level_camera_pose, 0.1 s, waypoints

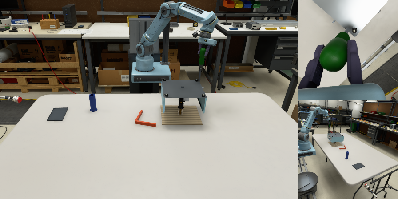R 312 423 1342, -24 92 -31, -78 1 62, 34. Base. Camera 811, 0 49 87, 100 -1 0
R578606586476592469422501562034 B500500500

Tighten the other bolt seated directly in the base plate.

R579606585477593470421500562000 B500499500
